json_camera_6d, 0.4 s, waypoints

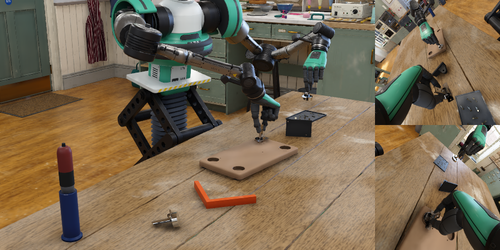R 244 9 1673, 1 95 30, 69 -23 69, 4, tips 15 33 124, 16 59 125, 7 44 65, -10 42 57, -22 41 52. L 451 -140 1884, 2 95 31, 48 -28 83, 3, tips 15 -34 124, 16 -60 125, 7 -44 66, -10 -42 58, -22 -41 53. Base. Camera 594, -1 -95 -31
{"right": {"position": [0.244, 0.009, 1.673], "rotation": [-0.728, -0.196, 0.657, 0.686, -0.229, 0.691], "gripper": 0.004, "thumb": [0.015, 0.033, 0.124], "index": [0.016, 0.059, 0.125], "middle": [0.007, 0.044, 0.065], "ring": [-0.010, 0.042, 0.057], "little": [-0.022, 0.041, 0.052]}, "left": {"position": [0.451, -0.140, 1.884], "rotation": [-0.878, -0.134, 0.460, 0.479, -0.277, 0.833], "gripper": 0.003, "thumb": [0.015, -0.034, 0.124], "index": [0.016, -0.060, 0.125], "middle": [0.007, -0.044, 0.066], "ring": [-0.010, -0.042, 0.058], "little": [-0.022, -0.041, 0.053]}, "base": [0.000, 0.000, 0.000]}

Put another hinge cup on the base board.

{"right": {"position": [0.243, 0.017, 1.674], "rotation": [-0.728, -0.192, 0.659, 0.686, -0.233, 0.690], "gripper": 0.000, "thumb": [0.015, 0.040, 0.122], "index": [0.017, 0.053, 0.124], "middle": [0.007, 0.044, 0.065], "ring": [-0.011, 0.042, 0.058], "little": [-0.021, 0.041, 0.052]}, "left": {"position": [0.451, -0.140, 1.884], "rotation": [-0.877, -0.134, 0.461, 0.480, -0.278, 0.832], "gripper": 0.000, "thumb": [0.015, -0.041, 0.122], "index": [0.017, -0.053, 0.123], "middle": [0.007, -0.044, 0.066], "ring": [-0.010, -0.042, 0.058], "little": [-0.021, -0.041, 0.053]}, "base": [0.000, 0.000, 0.000]}
